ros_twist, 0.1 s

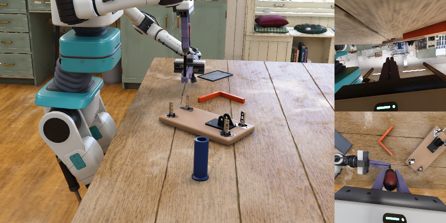R 394 61 232, 6 -1 -100, -9 -100 0, 33. L 391 72 87, -8 -99 -9, 100 -8 0, 3. Base. Camera 485 -1640 619, -9 93 -36, 100 10 1

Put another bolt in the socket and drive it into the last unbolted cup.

right_twist: {linear: {x: 0.001, y: -0.001, z: -0.013}, angular: {x: 0.00, y: 0.00, z: 0.00}}
right_gripper: {position: 0.000}
left_twist: {linear: {x: 0.000, y: 0.000, z: 0.000}, angular: {x: 0.00, y: 0.00, z: 0.00}}
left_gripper: {position: 0.005}
cmd_vel: {linear: {x: 0.000, y: 0.000}, angular: {z: 0.00}}
